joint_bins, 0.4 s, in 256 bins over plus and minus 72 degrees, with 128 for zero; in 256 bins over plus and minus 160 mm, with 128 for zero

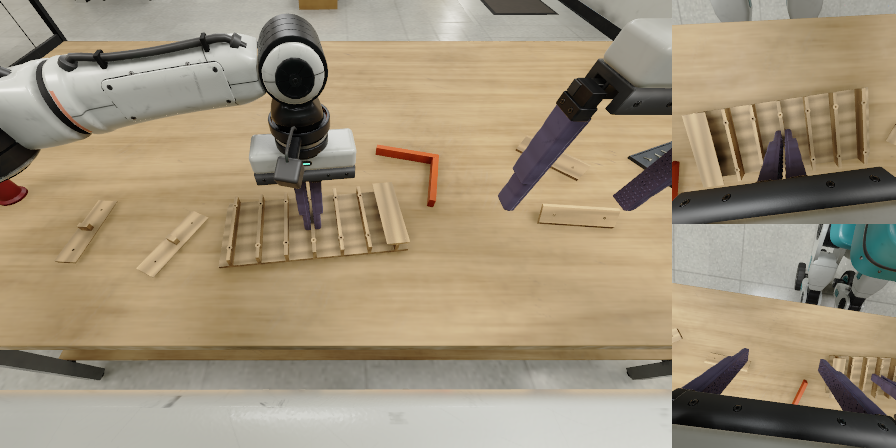R joints 113 64 -85 120 -68 106 -119, 349 -270 168, 0 0 -100, 0 100 0, 128. L joints 87 21 -85 101 88 -94 -94, 419 41 25, 0 0 -100, -10 99 0, 5. Torso joints 208. Base. Camera 142 0 407, 58 0 -82, 0 -100 0

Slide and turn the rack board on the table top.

128 128 128 128 128 128 128 255 127 128 127 131 127 129 121 0 128 128 128 128
